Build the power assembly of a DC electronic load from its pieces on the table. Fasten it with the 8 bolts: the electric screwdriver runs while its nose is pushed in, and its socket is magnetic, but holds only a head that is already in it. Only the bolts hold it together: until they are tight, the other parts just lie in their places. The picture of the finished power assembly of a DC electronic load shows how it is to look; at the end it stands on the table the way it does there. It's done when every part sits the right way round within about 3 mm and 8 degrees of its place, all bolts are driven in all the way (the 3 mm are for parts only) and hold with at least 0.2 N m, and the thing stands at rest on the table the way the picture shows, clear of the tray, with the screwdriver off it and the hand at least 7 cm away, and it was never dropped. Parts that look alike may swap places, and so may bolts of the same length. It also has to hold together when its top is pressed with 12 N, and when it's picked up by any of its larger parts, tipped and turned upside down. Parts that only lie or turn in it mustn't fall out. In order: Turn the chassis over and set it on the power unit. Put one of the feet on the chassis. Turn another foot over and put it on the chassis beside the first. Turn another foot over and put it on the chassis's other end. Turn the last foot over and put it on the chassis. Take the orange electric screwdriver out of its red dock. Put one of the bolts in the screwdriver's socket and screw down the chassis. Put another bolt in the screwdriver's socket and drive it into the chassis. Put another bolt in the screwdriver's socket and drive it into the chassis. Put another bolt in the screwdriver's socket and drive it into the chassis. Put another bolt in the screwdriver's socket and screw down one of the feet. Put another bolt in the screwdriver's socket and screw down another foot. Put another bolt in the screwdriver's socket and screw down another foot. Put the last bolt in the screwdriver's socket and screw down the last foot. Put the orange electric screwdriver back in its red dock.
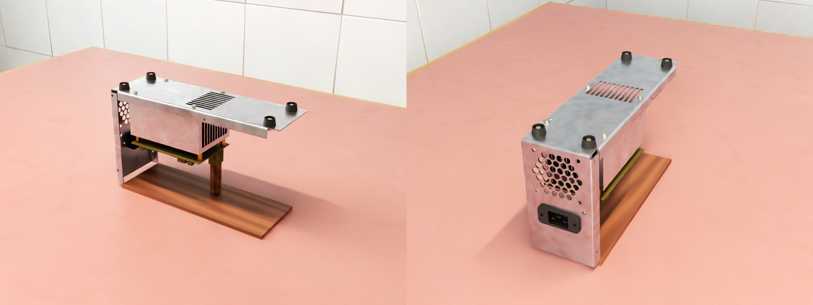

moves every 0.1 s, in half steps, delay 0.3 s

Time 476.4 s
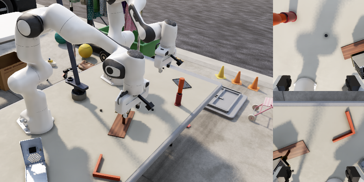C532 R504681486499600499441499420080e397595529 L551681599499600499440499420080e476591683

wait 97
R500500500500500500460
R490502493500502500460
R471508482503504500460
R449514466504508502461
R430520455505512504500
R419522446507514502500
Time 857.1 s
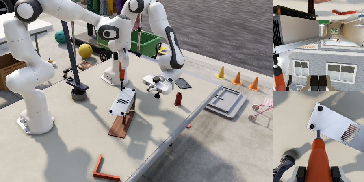C532 R488673584501600498520498402034e372593561 L528707577429519432569499428002e516602665

hold
hold
hold
hold
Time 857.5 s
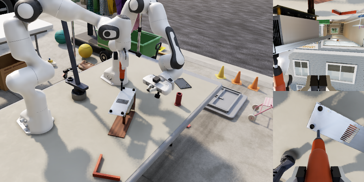C532 R488673584501600498520498402034e372593561 L528707577429519432569499428002e516602665

hold
hold
hold
hold
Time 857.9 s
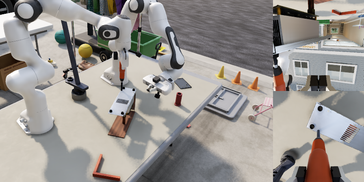C532 R488673584501600498520498402034e372593561 L528707577429519432569499428002e516602665

hold
hold
hold
hold
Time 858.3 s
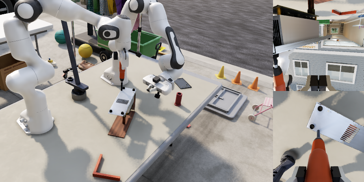C532 R488673584501600498520498402034e372593561 L528707577429519432569499428002e516602665

hold
R499492498
R500468497
R509452498500508500500
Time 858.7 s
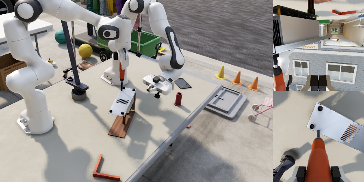C532 R488673584501600498520498402034e372593561 L528707577429519432569499428002e516602665

R520442497500516500500
R535454493500526500500
R547472492500534500500
R553486490501538502500
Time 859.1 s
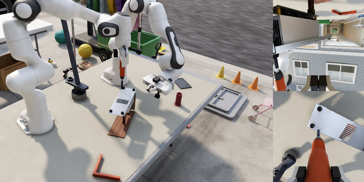C532 R489668583502600499518498402034e371593562 L528707577429519432569499428002e516602665

R557486489500538500500
R557486492502538499500
R557488492502536499500
R556490490502536499500
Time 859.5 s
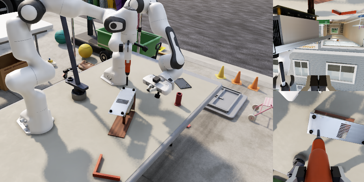C532 R497661581501600498495498400034e380593557 L528707577429519432569499428002e516602665

R555488493500538500500
R555486496500538500500
R555488493500538500500
R554490491502536499500
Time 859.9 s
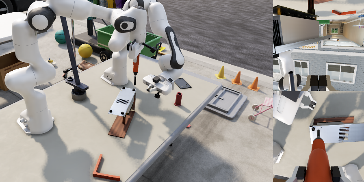C532 R509659579501600498468498405034e394594544 L528707577429519432569499428002e516602665

R554492494502536499500
R546492495500532500500
R539492495500526500500
R523494497500516500500
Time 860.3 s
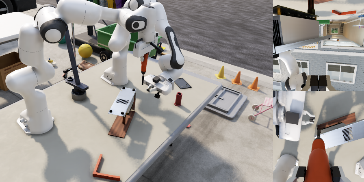C532 R520657578500600498443498418034e408599534 L528707577429519432569499428002e516602665

R510496500
hold
hold
hold
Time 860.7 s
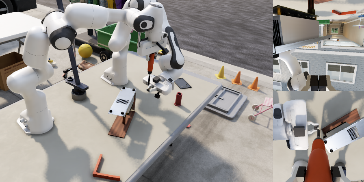C532 R528655576499600498428498431034e416604533 L528707577429519432569499428002e516602665

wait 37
Re492492516
Re488490524
hold
Re493496510
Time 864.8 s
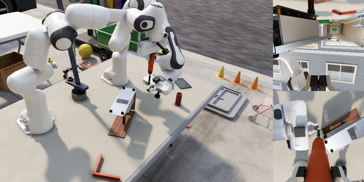C532 R529655576499600498428498431034e417604533 L528707577429519432569499428002e516602665

hold
hold
hold
hold
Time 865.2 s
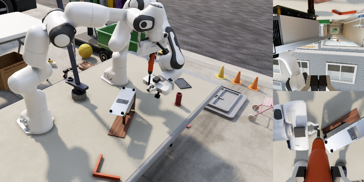C532 R529655576499600498428498431034e415603536 L528707577429519432569499428002e516602665

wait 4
Re496498508
Re493494518
Re491494522
Re491494522
hold
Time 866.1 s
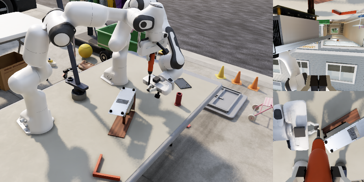C532 R529655576499600498428498431034e415603537 L528707577429519432569499428002e516602665

Re492496519
hold
hold
hold
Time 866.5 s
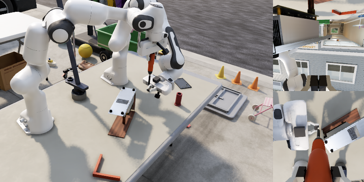C532 R529655577499600498428498431034e413602541 L528707577429519432569499428002e516602665

hold
hold
hold
hold
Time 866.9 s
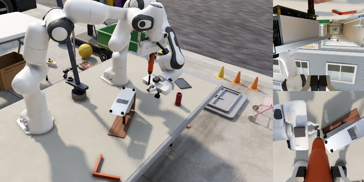C532 R529655576499600498428498431034e413602543 L528707577429519432569499428002e516602665

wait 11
R500500500
R500506500
R501514502
R500518503
R500518503
R500514500
R500512500
R500510500 L500498500
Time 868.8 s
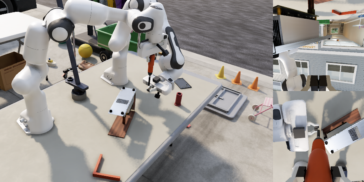C532 R529658577499600498428498431034e413602543 L528707577429519432569499428002e516602665

R500506500
R499504498
R499502498
R500502500
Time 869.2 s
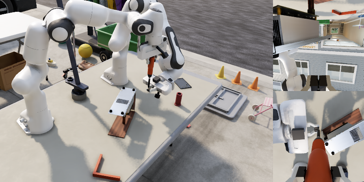C532 R529661577499600498428498431034e413602543 L528707577429519432569499428002e516602665

hold
R500500500
R500500500
hold
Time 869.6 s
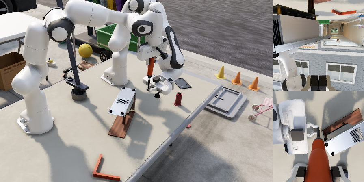C532 R529662577499600498428498431034e413602543 L528706577429519432569499428002e515602665

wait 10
R500500500502482499500
R500500503502454499500
R500500503500438500500
R500500503500434500500
R499500498503434500500
R499500498503434500500
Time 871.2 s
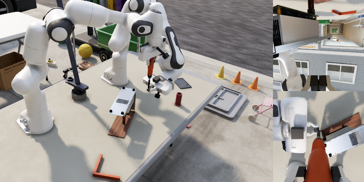C532 R529662577500600498439498421034e413602543 L528707577429519432569499428002e516602665

R500500500500436500500
R500500500500436500500
R501500502500434500500
R501500502500434500500
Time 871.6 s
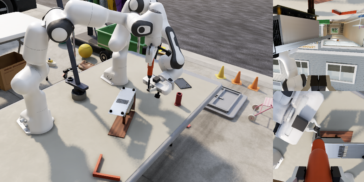C532 R528662577501600498484498401034e413601542 L528707577429519432569499428001e516602665

R501500502500434500500
R498500501502436499500
R500500500503436500500
R500498500502436499500
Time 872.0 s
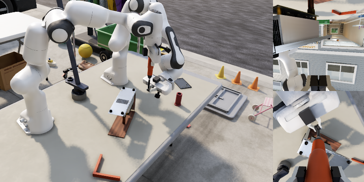C532 R528662578501600498532498405034e413602541 L528707577429519432569499428002e516602665

R498498501500434500500
R497498500502436499500
R500498500501454502500
R500498500
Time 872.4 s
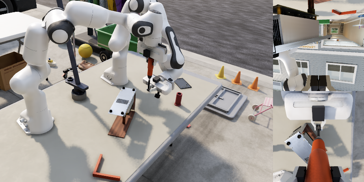C532 R528663578502600499572498431034e413602540 L528706577429519432569499428001e515602665

hold
hold
hold
hold
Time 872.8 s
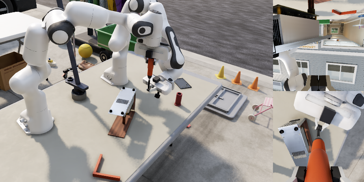C532 R528663578502600500591498458034e414602539 L528706577429519432569499428001e515602665

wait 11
L500502500500498500514
L500502500500498500508
hold
hold
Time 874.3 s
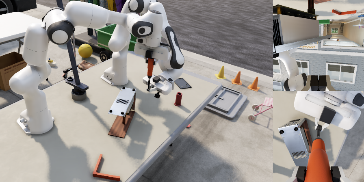C532 R528663578502600500591498458034e413602539 L528706577429519432569499428001e515602665

R500498500500498500500 L502498503
L515496516
L532494531500502497504
L543500543497504487500
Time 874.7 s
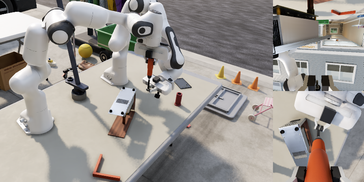C532 R528663578501600500591499458034e414602539 L528707577430519431570499429008e515602665

R500496500499502498500 L545508549495506476500
R494486502499508498500 L543516550494506469500
R486478505500516500500 L542520551493508465500
R479482509500526500500 L539520548493510465500
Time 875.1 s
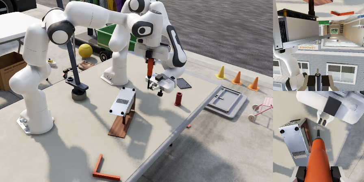C532 R528663578501600500591499458034e414602539 L533706583430521432569495428009e515601667

R473494511500534500500 L542522548493512465500
R470500513500536500500 L544522547495512464500
R469500512500536500500 L543522550495514464500
R470502510501536502500 L542520551496514465500
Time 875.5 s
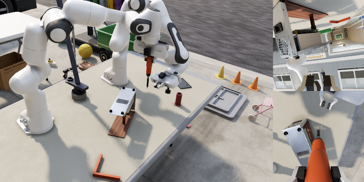C532 R525660579502600499586498448034e411600540 L542710593433534434561476425012e515600670

R470500510501538502500 L541518550496516465500
R470500510500538500500 L541518550497516467500
R470500513500536500500 L541518550497518467500
R470500513500536500500 L540520552497518467500
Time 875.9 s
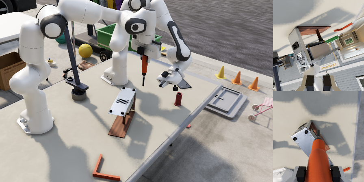C532 R519660581502600500568498427034e405597542 L551714604437548439545458421012e514600672

R469502512500536500500 L539518548497518467500
R469502512500536500500 L539518548498520468500
R470506510500534503500 L541518547498522468500
R477516510501526502500 L542520548500522470500
